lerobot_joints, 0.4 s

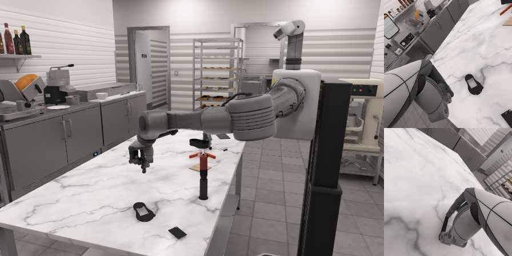R joints 21 42 -3 50 22 -44 32, 608 -730 776, 2 -2 -100, 76 -65 3, 25, tips 14 21 134, 16 76 135, 7 48 72, -11 45 64. L joints 25 89 -36 119 82 -42 4, 563 421 1029, 0 0 -100, -82 57 0, 0, tips 22 -47 87, 19 -51 134, 7 -47 80, -11 -43 71. Torso joints 809. Base. Camera 117 1246 1424, 29 -93 -24, -95 -30 0
{"right_j1.pos": 20.7, "right_j2.pos": 42.2, "right_j3.pos": -2.5, "right_j4.pos": 50.1, "right_j5.pos": 22.2, "right_j6.pos": -43.6, "right_j7.pos": 32.4, "right_grip.pos": 24, "right_thumb_x.pos": 13.7, "right_thumb_y.pos": 20.6, "right_thumb_z.pos": 133.9, "right_index_x.pos": 16.1, "right_index_y.pos": 75.6, "right_index_z.pos": 135.4, "right_middle_x.pos": 7.2, "right_middle_y.pos": 47.7, "right_middle_z.pos": 71.7, "right_ring_x.pos": -10.6, "right_ring_y.pos": 45.0, "right_ring_z.pos": 63.9, "left_j1.pos": 25.5, "left_j2.pos": 88.6, "left_j3.pos": -36.2, "left_j4.pos": 118.8, "left_j5.pos": 82.0, "left_j6.pos": -42.2, "left_j7.pos": 3.7, "left_grip.pos": 0, "left_thumb_x.pos": 22.4, "left_thumb_y.pos": -47.4, "left_thumb_z.pos": 87.0, "left_index_x.pos": 18.9, "left_index_y.pos": -50.9, "left_index_z.pos": 134.3, "left_middle_x.pos": 6.9, "left_middle_y.pos": -46.9, "left_middle_z.pos": 80.1, "left_ring_x.pos": -10.6, "left_ring_y.pos": -43.4, "left_ring_z.pos": 70.9, "t1.pos": 809.4, "forward.pos": 0.0, "left.pos": 0.0, "turn_left.pos": 0.0}

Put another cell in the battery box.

{"right_j1.pos": 20.6, "right_j2.pos": 42.4, "right_j3.pos": -2.4, "right_j4.pos": 50.8, "right_j5.pos": 22.1, "right_j6.pos": -44.1, "right_j7.pos": 32.6, "right_grip.pos": 9, "right_thumb_x.pos": 14.1, "right_thumb_y.pos": 26.8, "right_thumb_z.pos": 133.1, "right_index_x.pos": 16.8, "right_index_y.pos": 70.7, "right_index_z.pos": 134.3, "right_middle_x.pos": 7.2, "right_middle_y.pos": 47.8, "right_middle_z.pos": 71.7, "right_ring_x.pos": -10.5, "right_ring_y.pos": 44.5, "right_ring_z.pos": 64.2, "left_j1.pos": 25.5, "left_j2.pos": 88.7, "left_j3.pos": -36.2, "left_j4.pos": 118.8, "left_j5.pos": 82.0, "left_j6.pos": -42.2, "left_j7.pos": 3.7, "left_grip.pos": 0, "left_thumb_x.pos": 22.7, "left_thumb_y.pos": -48.3, "left_thumb_z.pos": 87.4, "left_index_x.pos": 18.3, "left_index_y.pos": -52.0, "left_index_z.pos": 134.9, "left_middle_x.pos": 6.9, "left_middle_y.pos": -47.0, "left_middle_z.pos": 79.5, "left_ring_x.pos": -10.6, "left_ring_y.pos": -43.0, "left_ring_z.pos": 70.7, "t1.pos": 809.3, "forward.pos": 0.0, "left.pos": 0.1, "turn_left.pos": 0.0}
